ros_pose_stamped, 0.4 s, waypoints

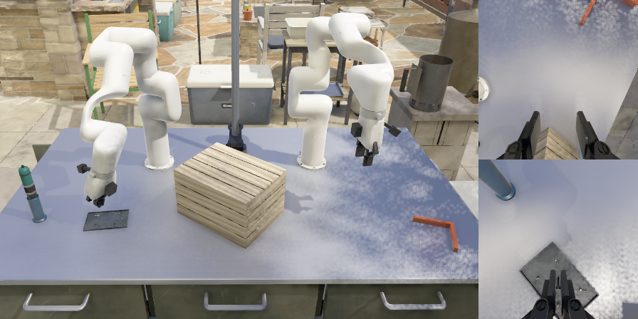R 428 -474 84, -20 -30 -93, -83 56 -1, 6. L 401 431 249, 0 0 -100, 98 17 0, 50. Camera 1581 5 976, -85 1 -53, 1 100 0
right_pose: {position: {x: 0.4277, y: -0.4744, z: 0.0841}, orientation: {x: 0.459, y: -0.869, z: 0.090, w: 0.160}}
right_gripper: {position: 0.0062}
left_pose: {position: {x: 0.4012, y: 0.4307, z: 0.2490}, orientation: {x: 0.643, y: 0.766, z: 0.000, w: 0.001}}
left_gripper: {position: 0.0504}

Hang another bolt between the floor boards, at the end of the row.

right_pose: {position: {x: 0.3980, y: -0.3430, z: 0.1760}, orientation: {x: 0.449, y: -0.877, z: 0.079, w: 0.150}}
right_gripper: {position: 0.0052}
left_pose: {position: {x: 0.4013, y: 0.4306, z: 0.2491}, orientation: {x: 0.643, y: 0.766, z: 0.000, w: 0.001}}
